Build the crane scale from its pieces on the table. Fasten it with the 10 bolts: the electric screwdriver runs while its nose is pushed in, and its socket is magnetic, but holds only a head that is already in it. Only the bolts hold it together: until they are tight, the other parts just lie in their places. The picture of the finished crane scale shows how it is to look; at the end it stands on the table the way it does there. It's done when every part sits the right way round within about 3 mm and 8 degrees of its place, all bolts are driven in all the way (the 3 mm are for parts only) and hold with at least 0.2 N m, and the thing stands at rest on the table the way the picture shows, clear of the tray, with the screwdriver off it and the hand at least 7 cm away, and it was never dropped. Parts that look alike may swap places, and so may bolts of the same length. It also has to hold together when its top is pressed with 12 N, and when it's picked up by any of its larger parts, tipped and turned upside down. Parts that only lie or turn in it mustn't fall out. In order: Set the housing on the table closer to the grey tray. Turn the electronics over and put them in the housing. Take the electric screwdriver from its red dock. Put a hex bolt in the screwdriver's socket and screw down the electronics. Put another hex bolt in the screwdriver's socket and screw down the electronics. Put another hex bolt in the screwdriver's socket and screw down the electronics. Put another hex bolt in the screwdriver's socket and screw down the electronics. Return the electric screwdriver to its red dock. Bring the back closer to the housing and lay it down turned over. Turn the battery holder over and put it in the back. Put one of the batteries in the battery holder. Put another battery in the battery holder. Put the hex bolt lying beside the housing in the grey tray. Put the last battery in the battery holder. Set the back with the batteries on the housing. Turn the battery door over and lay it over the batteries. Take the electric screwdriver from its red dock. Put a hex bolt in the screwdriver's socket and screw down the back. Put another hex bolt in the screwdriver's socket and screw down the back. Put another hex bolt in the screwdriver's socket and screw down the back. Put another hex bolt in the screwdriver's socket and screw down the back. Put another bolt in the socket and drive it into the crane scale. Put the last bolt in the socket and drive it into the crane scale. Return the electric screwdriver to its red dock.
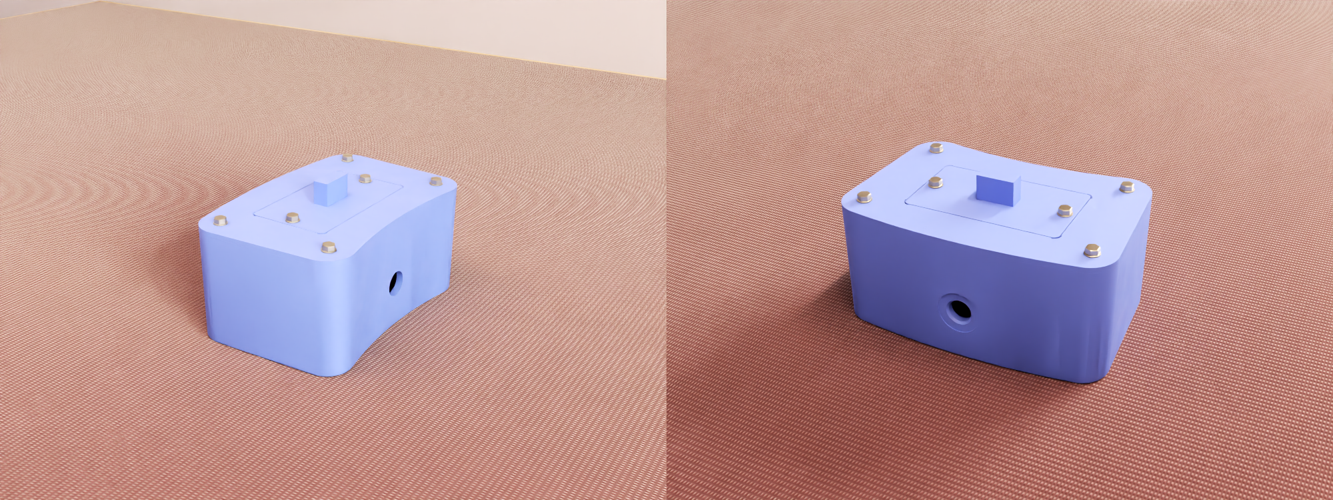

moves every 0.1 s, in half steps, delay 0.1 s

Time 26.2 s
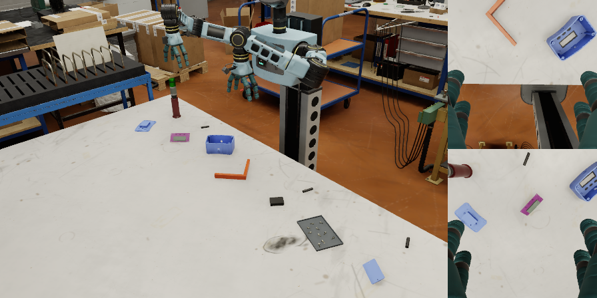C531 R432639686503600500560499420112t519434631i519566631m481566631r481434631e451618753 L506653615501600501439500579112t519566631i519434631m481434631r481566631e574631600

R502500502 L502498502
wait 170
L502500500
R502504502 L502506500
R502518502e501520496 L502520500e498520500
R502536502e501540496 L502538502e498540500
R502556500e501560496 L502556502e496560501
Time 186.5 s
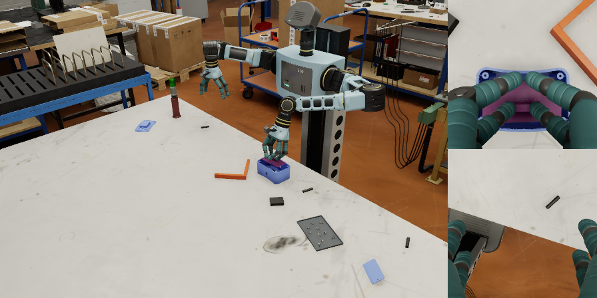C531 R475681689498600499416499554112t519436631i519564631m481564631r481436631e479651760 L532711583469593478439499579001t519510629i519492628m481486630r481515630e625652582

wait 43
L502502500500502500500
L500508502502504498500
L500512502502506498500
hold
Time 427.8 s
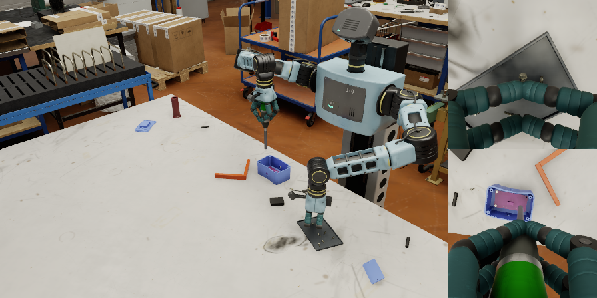C531 R527669588498600500427498568000t521497625i519508628m481508628r481487630e513634659 L559728501501600500529499596000t519505608i519495608m481495608r481505608e634655500

L497478546515512527500
L497482548515512527500
L497482548517512528500
L497482548517514528500
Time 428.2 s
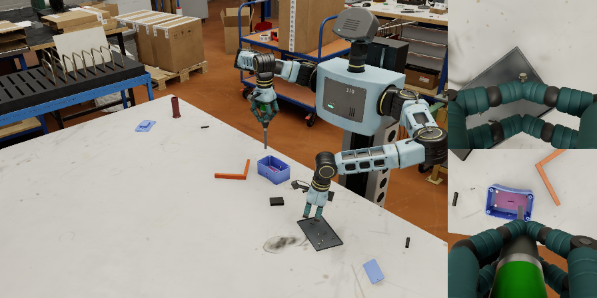C531 R527669588498600500427499568000t521497625i519508628m481508628r481487630e513634659 L558725508487599508536497593000t519505608i519495608m481495608r481505608e641655498

L497482548517514528500
L495482548517514530500
L495482548517512530500
L497480548517512530500
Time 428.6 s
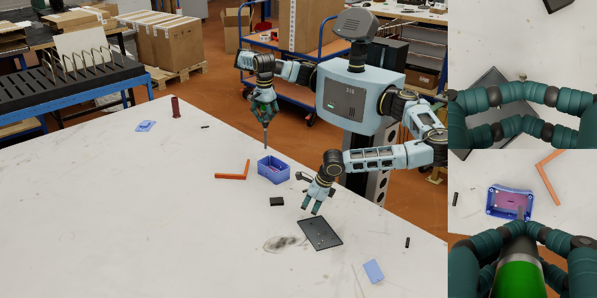C531 R527669588498600500427499568000t521497625i519508628m481508628r481487630e513634659 L557722516473594519543495590000t519505608i519495608m481495608r481505608e647656498

L497482548517512528500
L497484548517512528500
L497484548517512528500
L497484548517512528500
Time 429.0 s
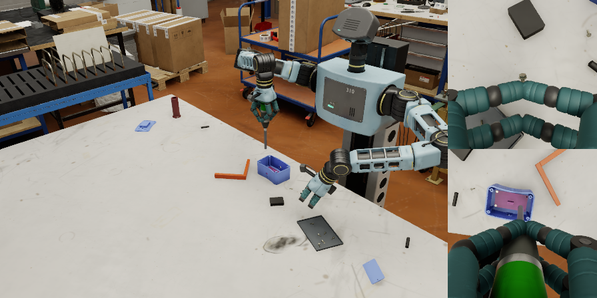C531 R527669588498600500427498568000t521497625i519508628m481508628r481487630e513634659 L556719524460587529550494586000t519505608i519496608m481495608r481505608e653658498

L497484548517512530500
L495482548517512530500
L495484548517512530500
R502496498 L495484548515514527500
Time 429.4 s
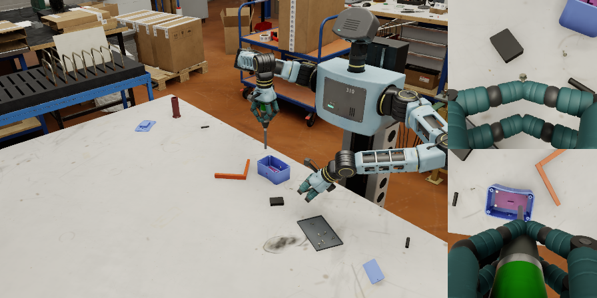C531 R527669588498600500427498568000t521497625i519508628m481508628r481487630e513634659 L555717531450577540557495582000t519505608i519496608m481495608r481505608e657660498

R507494485496500497500 L495484548515514529500
R512492470495500495500 L493484548517514530500
R517490454492500490500 L489486547517512530500
R521490443490500490500 L485488548517512530500e495522503
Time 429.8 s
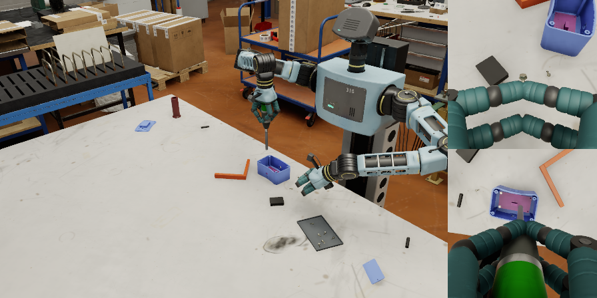C531 R528669585500600499427501568000t521497625i519508628m481508628r481487630e513634657 L554714539442564550563498577000t519505608i519496608m481495608r481505608e660663499

R526492438488500488500 L476490548519508528500t500497498i500506495m500507495r500493495
R530494439486500487500 L468492551521504527500t500499500i500502499m500504498r500496498
R531492437486500487500 L460494549522502525500
R529492436486500487500 L456494549522500525500t500499499
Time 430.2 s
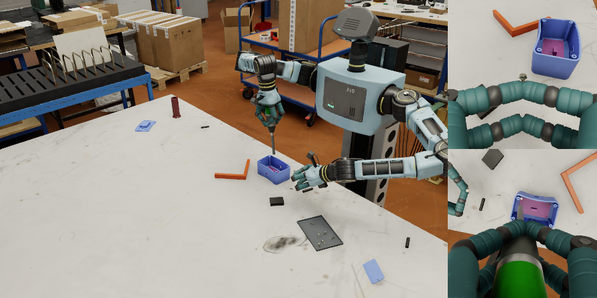C531 R532668574507600493427510567000t521497625i519508628m481508628r481487630e513634651 L549712547436549559567500574000t519505608i519496608m481494609r481506609e658667499

R524490439488500488500 L454496546520500524500t500498499i500503498m500505497r500495497
R520492447488500489500 L459498543518498522500t500498498i500504497m500506496r500494496
R515492464491500492500 L472500531513498515500t500497498e480554517
Li500505496m500507495r500493495
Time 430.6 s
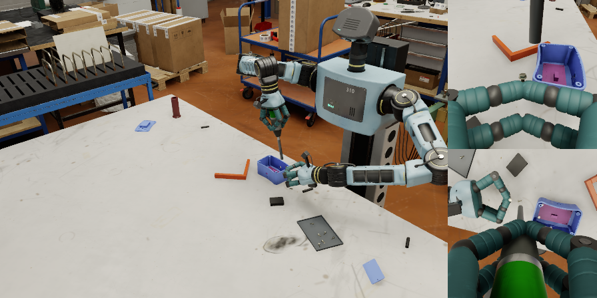C531 R535667564513598487428519567000t521497625i519508628m481508628r481487630e514634644 L542712554431534563567500574000t519505608i519496608m481494609r481506609e653676501

hold
L499498504t500496497i500506495m500508494r500492494
Li500507495
Lt500495496i500507494m500509493r500491493
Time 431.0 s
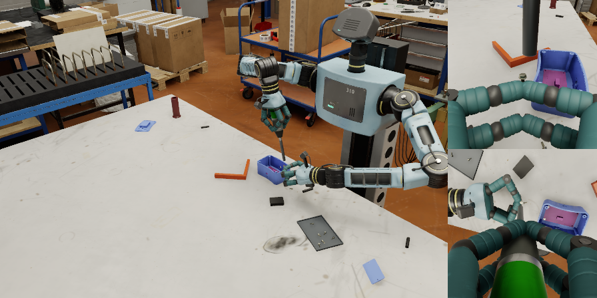C531 R536666563515598486428520566000t521497625i519508628m481508628r481487630e515635642 L541712555430531564567499574000t519505608i519496608m481495609r481506609e653680502

Li500508494m500510493r500490493
hold
hold
hold
Lm500510492
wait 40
L504492503
L505484507
L507476507e504498499
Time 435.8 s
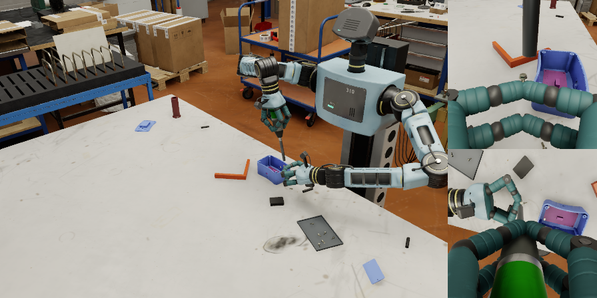C531 R536666563515598485428521566000t521497625i519508628m481508628r481487630e515635642 L541712556430531564567499574000t519505608i519496608m481495609r481505609e653680502

L505476507
L503482505
L502488502
hold
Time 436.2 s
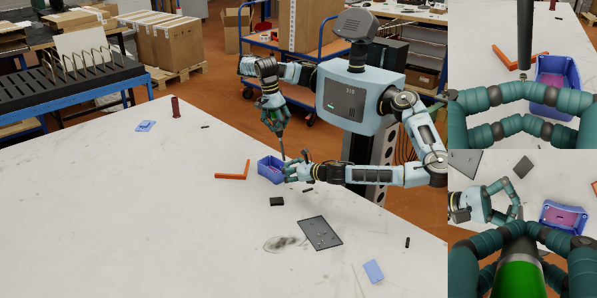C531 R536666563515598486428521566000t521497625i519508628m481508628r481487630e515635642 L541708556430531564567499574000t519505608i519496608m481495609r481505609e653679502

hold
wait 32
R500498500
hold
R500500498
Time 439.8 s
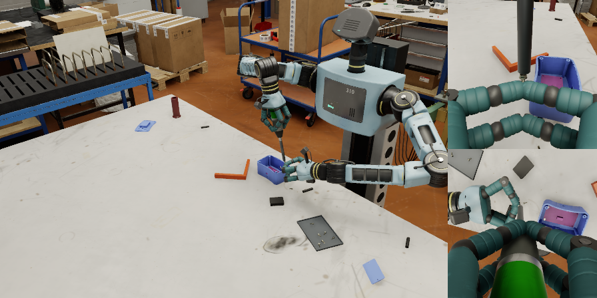C531 R536666563515598485428521566000t521497625i519508628m481508628r481487630e515635642 L541708556430531564567499574000t519505608i519496608m481495609r481505609e653679502

R500502500
R500504500
R502504502
R501504504
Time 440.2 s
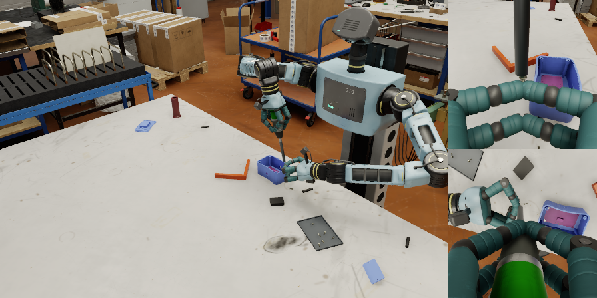C531 R536667562515598485428521566000t521497625i519508628m481508628r481487630e515635642 L541708556430531564567499574000t519505608i519496608m481495609r481505609e653679502

R503504505
hold
hold
Li500508493
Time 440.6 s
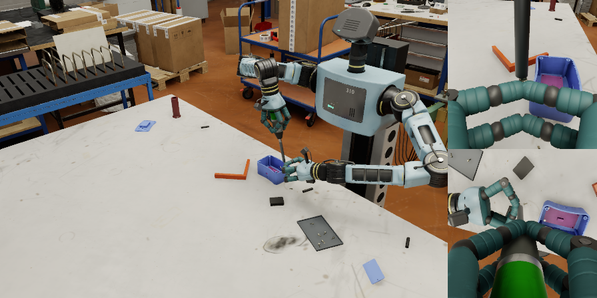C531 R536668562515598485428521566000t521497625i519508628m481508628r481487630e515636642 L541708556430531564567499574000t519505608i519496608m481495609r481505609e653679502

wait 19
R502498500
R504498501498490502500
R504498499495468505500
R504498501490444508500
R504498503488428512500e499504496
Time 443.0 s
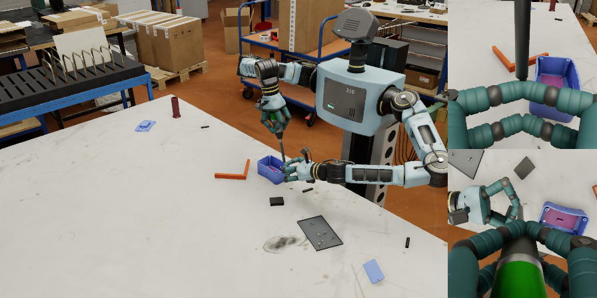C531 R536668562514598485424521562000t521497625i519508628m481508628r481487630e515636642 L541708556430531564567499574000t519505608i519496608m481495609r481505609e653679502

R504498503486422511500
R503498505486420511500
R501498504486420511500
R499498504488420512500
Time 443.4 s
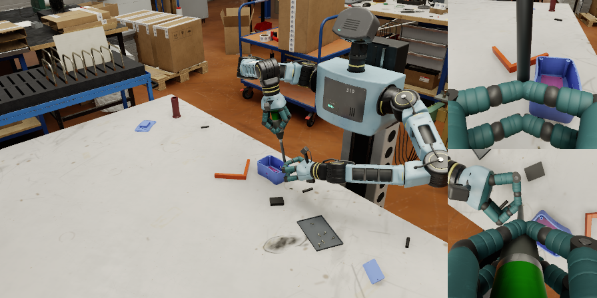C531 R536668563514598484405518525000t521497625i519508628m481508628r481487630e514637641 L541707556429531564567500574000t519505608i519496608m481495609r481505609e653679502

R498496502488420512500
R498496500488420512500
R498496500490438508500
R500496500498484502500 L502498502
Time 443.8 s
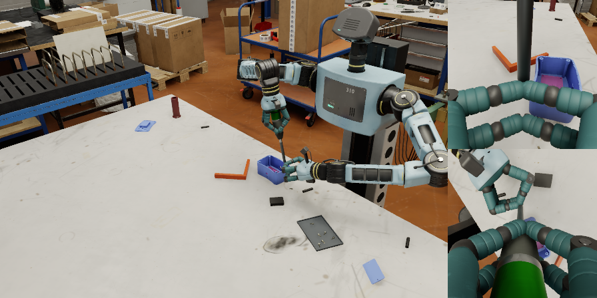C531 R535668563515597483403512480000t521497625i519508628m481508628r481487630e514639641 L541708556430531564567500574000t519505609i519496608m481495609r481505609e653679502

R502496502505532495500i500472481
R504496503510562492500
R504496503512576490500e503484505
R503496505514580489500
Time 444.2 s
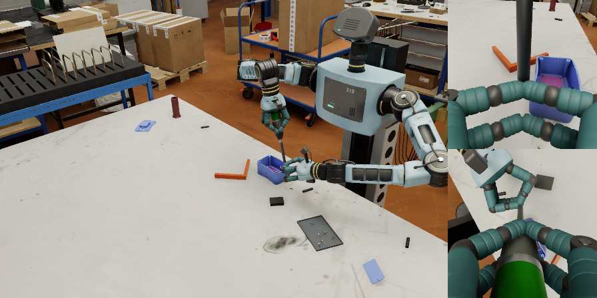C531 R535668562516597483403512478000t521497625i519508628m481508628r481487630e514639640 L541707556430531564567499574000t519505609i519496608m481495609r481505609e653679502

R503496505514580489500
R503496505512580488500
R503496505512580488500
R501494504512580488500
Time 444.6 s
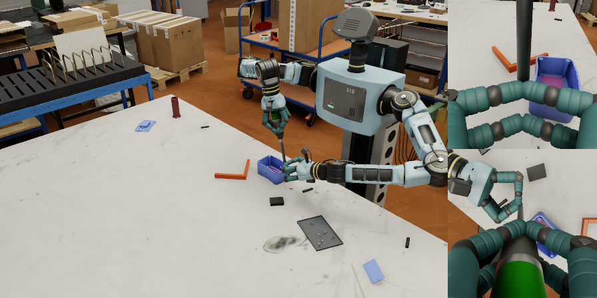C531 R536668562514598485406518528000t521497625i519508628m481508628r481487630e515637641 L541707556430531564567499574000t519505608i519496608m481495609r481505609e653679502

R501494504512570488500
R501494504507548493500
hold
hold
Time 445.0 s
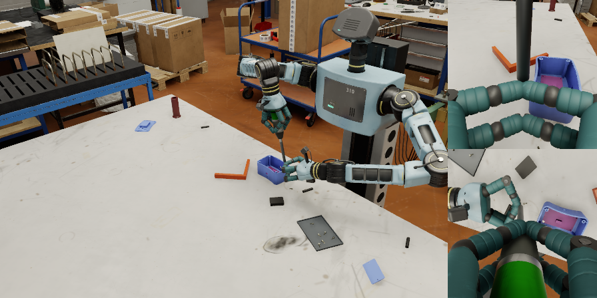C531 R536667562515598485423521561000t521497625i519508628m481508628r481487630e515636642 L541707556430531564567499574000t519505608i519495609m481495609r481505609e653679502

R502496502
hold
hold
hold
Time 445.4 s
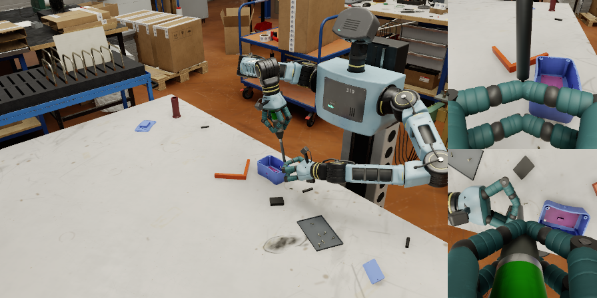C531 R536667563514598485428520566000t521497625i519508628m481508628r481487630e515635642 L541707556430531564567499574000t519505608i519495609m481495609r481505609e653679502

hold
hold
hold
hold
hold
hold
hold
hold
hold
hold
hold
hold
hold
Lt500495497
hold
Li500509492
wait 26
L500500502t500496497m500509493r500491493
Lt500498499i500504497m500504497r500496497
Rm500472481 Lt500501500i500499500m500499500r500501500
Lt500503500i500497500m500497500r500503500
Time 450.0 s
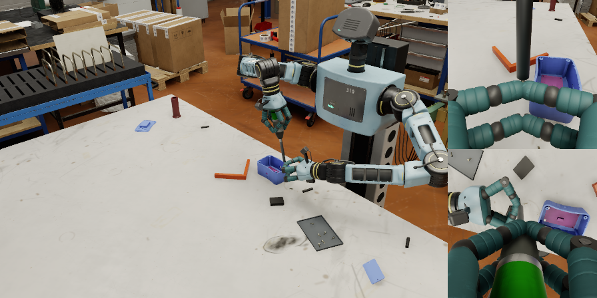C531 R536667562514598485428520566000t521497625i519508628m481508628r481487630e515635642 L541707556430531564567499574000t519505608i519495609m481495609r481505609e653679502

Lt500506500i500493500m500494500r500506500
Lt500506500
Rr500534478
Lt500502501
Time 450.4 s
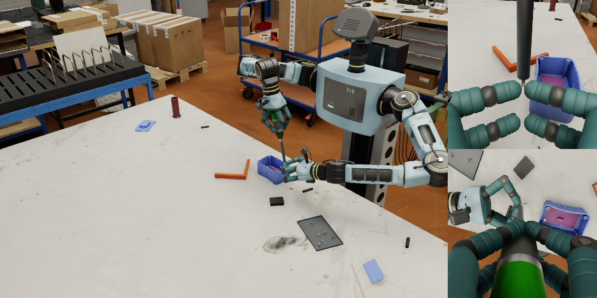C531 R536667562514598485428520566000t521497625i519508628m481508628r481487630e515635642 L541708556430531564567499574004t519510608i519490609m481490610r481510610e653679502

hold
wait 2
R498492508
R495486513502500500500 Lt500502500i500497501m500498500r500502500
R487494534505500505500 Lt500513500i500486501m500486500r500513500
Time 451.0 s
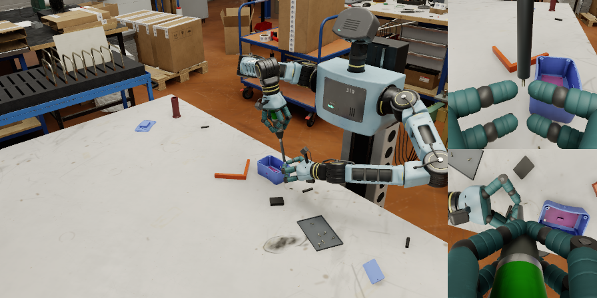C531 R536667563514598485428520566000t521497625i519508628m481508628r481487630e515635642 L541708556430531564567499574008t519512609i519488609m481488610r481512610e653679502

R478510559509500508500 Lt500523508i500477509m500477508r500523508
R470528582512500512500 L497500516500504500500
R463538595515500515500 L490500533500506500500
R460544602517500518500m500473481e488510573 L484500552500510502500
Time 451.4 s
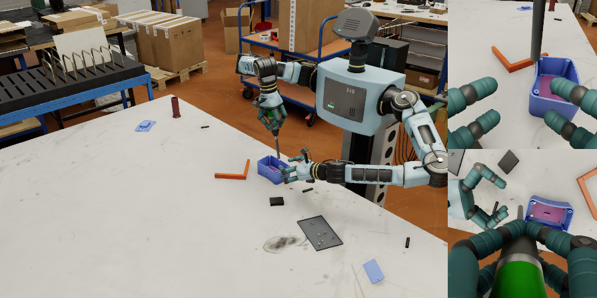C531 R533669572509599490427514567000t521497625i519508628m481508628r481487630e513636647 L541708557430531564568499574049t519533617i519468616m481468616r481532616e653679502

R457546606519500518500 L480500561500512502500t500501501
R464552591515500515500 L479502567500512500500
R476558569512500511500 L478506571500510500500
R488564540 L478510571
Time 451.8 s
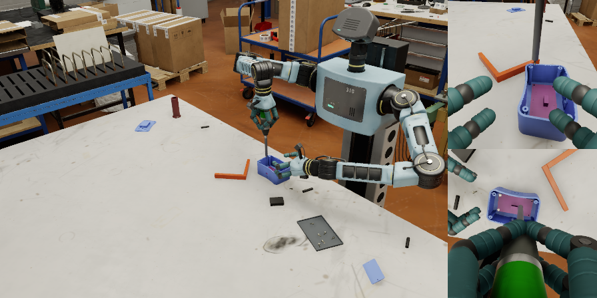C531 R526677587500600498426501568000t521497625i519508628m481508628r481487630e512638660 L538708567434531569572500569054t519535618i519465618m481465618r481535618e646681503

R496568520 L478514571
R500568508 L478514569
R501564504 L481514566
R502546502 L488508551
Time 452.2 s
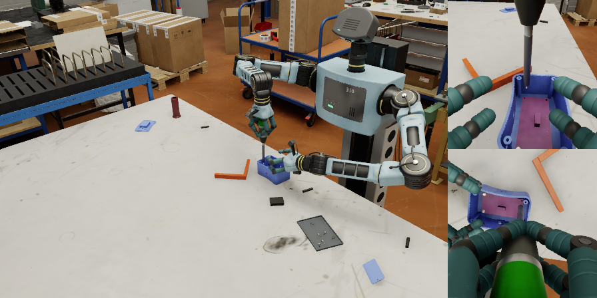C531 R525689591499600501426499568000t521497625i519508628m481508628r481487630e511642664 L534710578435531570573500568054t519535618i519465618m481465618r481535618e638682505

R502526500 L496504532
hold
hold
hold
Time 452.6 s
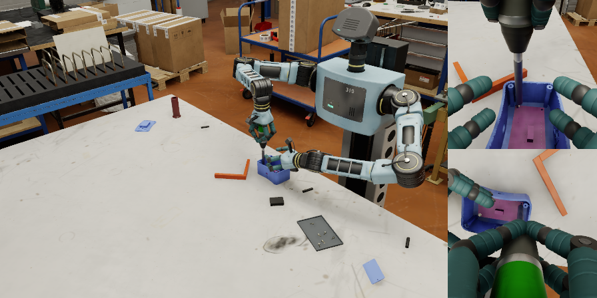C531 R525694591499600501426499568000t521497625i519508628m481508628r481487630e510645664 L532711583435531570573500568054t519535618i519465618m481465618r481535618e632681505

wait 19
R502498500
R498502500
R496506499
R498508500
R500508500
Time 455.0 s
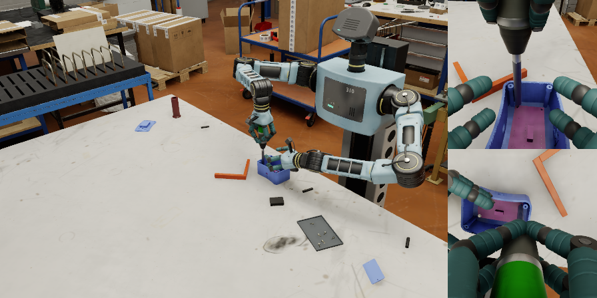C531 R524694591499600501426499568000t521497625i519508628m481508628r481487630e510645664 L532711583435531570573500568054t519535618i519465618m481465618r481535618e632681505

R502506500
R502506500
R502496500
hold
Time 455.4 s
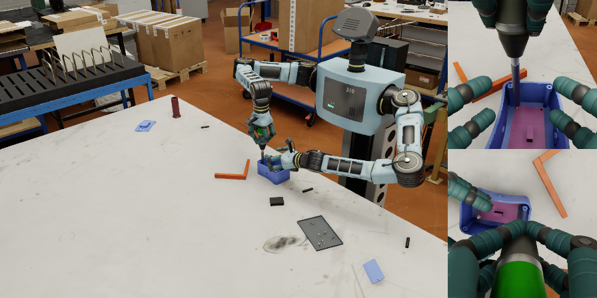C531 R524695591499600501426499568000t521497625i519508628m481508628r481487630e510646664 L533711583435531570573500568054t519535618i519465618m481465618r481535618e632681505

hold
hold
hold
hold
hold
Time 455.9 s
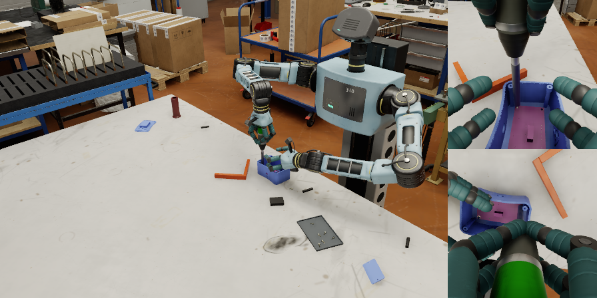C531 R524695591499600501426499568000t521497625i519508628m481508628r481487630e510646664 L532711583435531570573500568054t519535618i519465618m481465618r481535618e632681505

R502498500
hold
R504500501
hold
R506500503
hold
R501500504
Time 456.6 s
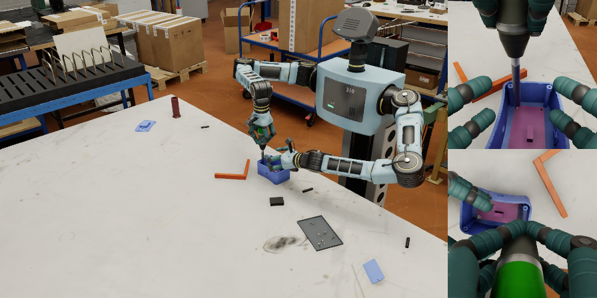C531 R524695591499600501426498568000t521497625i519508628m481508628r481487630e510646664 L533711583435531570573500568054t519535618i519465618m481465618r481535618e632681505

hold
R498500502
hold
R498498500
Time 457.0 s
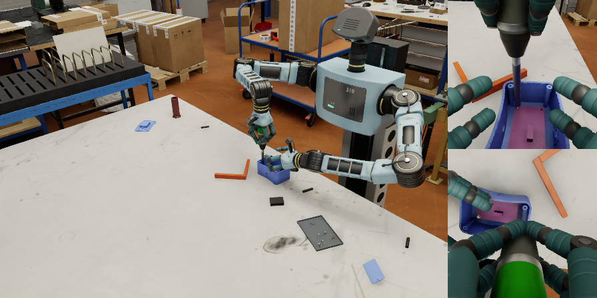C531 R524695591499600501426499568000t521497625i519508628m481508628r481487630e510646665 L533711583435531570573500568054t519535618i519465618m481465618r481535618e632681505

R500498498
R503498496
hold
R506498499500500502500
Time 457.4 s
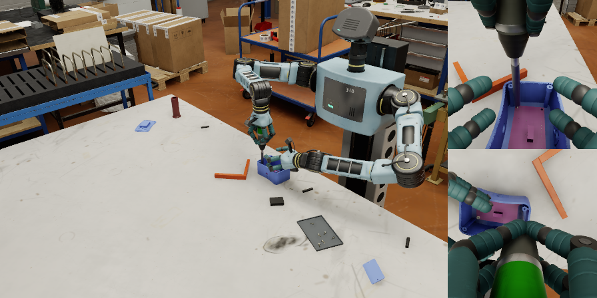C531 R524695591499600501426499568000t521497625i519508628m481508628r481487630e510646664 L532711583435531570573500568054t519535618i519465618m481465618r481535618e632681505

R508498502
R506500503
R503498505
R501500506
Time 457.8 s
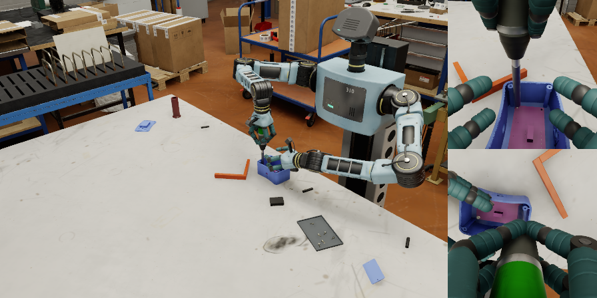C531 R524696591498600501426498568000t521497625i519508628m481508628r481487630e510646664 L532711583435531570573500568054t519535618i519465618m481465618r481535618e632681505

hold
R498500502
hold
R498500498
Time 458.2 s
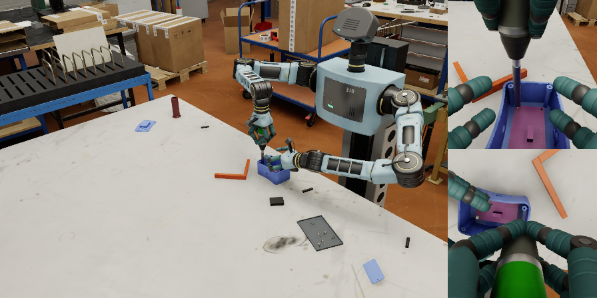C531 R524696591498600501426498568000t521497625i519508628m481508628r481487630e510646665 L532711583435531570573500568054t519535618i519465618m481465618r481535618e632681505

R501500496
R503500496
R505500497
hold
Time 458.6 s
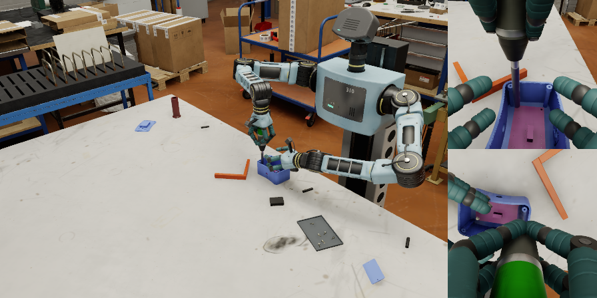C531 R524696591499600501426498568000t521497625i519508628m481508628r481487630e510646664 L532711583435531570573500568054t519535618i519465618m481465618r481535618e632681505

R504500503
hold
hold
hold
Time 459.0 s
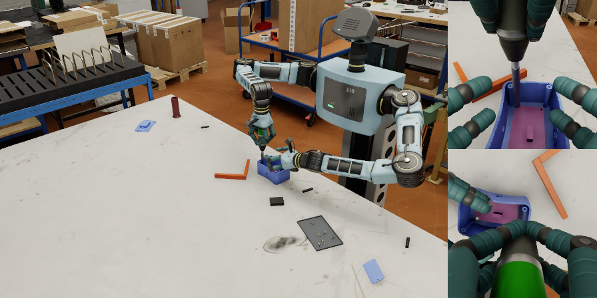C531 R524697591498600501426498568000t521497625i519508628m481508628r481487630e510646664 L533711583435531570573500568054t519535618i519465618m481465618r481535618e632681505

hold
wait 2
Re496582487
R502502500
R502506502
